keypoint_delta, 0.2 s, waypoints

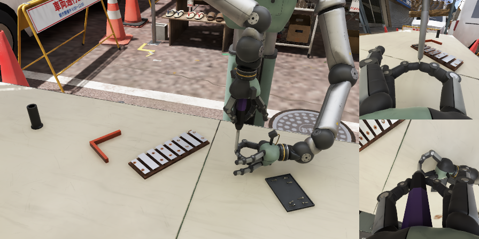R 199 589 895, 0 100 0, 95 0 32, 22, tips 0 -22 144, 23 87 142, 0 18 145, -23 78 145. L 195 733 896, -100 0 -1, -1 -1 100, 0, tips 0 8 129, 23 -78 145, 0 -6 130, -23 -78 145. Base. Camera 808, 0 56 83, 100 -1 0

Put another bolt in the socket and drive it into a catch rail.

R500500501514500504485500494t500523491i500502498m500466481r500500500 L500499500t500498499i500500500m500505496r500500500 B500500500
